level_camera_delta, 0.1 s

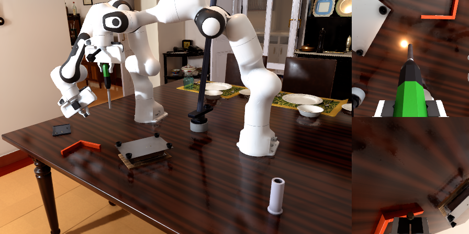R -498 517 1476, 52 83 -19, 85 -53 1, 2. L -325 249 1322, -1 100 -2, -90 0 43, 28. Camera 632, -1 35 94, 100 2 0

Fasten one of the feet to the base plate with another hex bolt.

R520493490508522486498 L500499500500500500472
